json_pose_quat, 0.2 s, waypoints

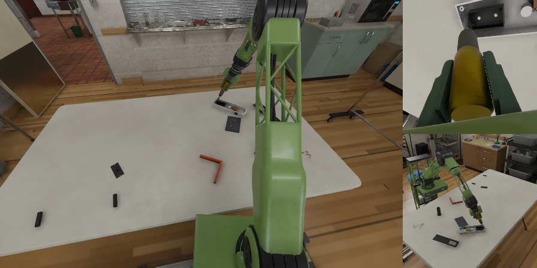R 990 71 157, 5 36 -93, -48 -81 -34, 34. Base. Head 2 48. Camera 19 197 747, 67 2 -74, 3 -100 0
{"arm": {"position": [0.990, 0.071, 0.157], "rotation": [0.187, -0.950, 0.250, 0.020], "gripper": 0.034}, "base": [0.000, 0.000, 0.000], "head": [0.034, 0.836]}

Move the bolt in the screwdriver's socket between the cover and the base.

{"arm": {"position": [0.988, 0.070, 0.155], "rotation": [0.193, -0.949, 0.249, 0.020], "gripper": 0.000}}
